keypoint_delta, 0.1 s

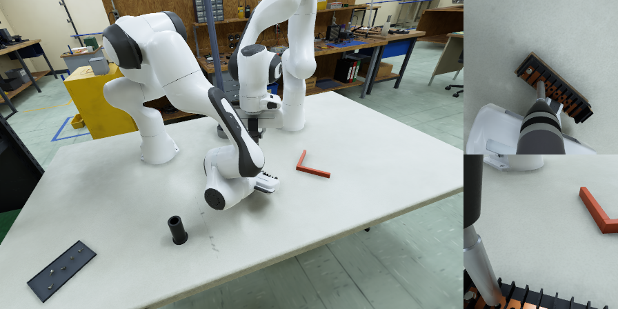R 64 548 623, 51 37 77, 84 0 -55, 0. L 51 400 664, 0 100 0, 99 0 -12, 35. Camera 1360, -4 59 81, 100 7 0

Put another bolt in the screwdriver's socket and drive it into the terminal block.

R500502500496501503504501498 L500502500465500504535500496
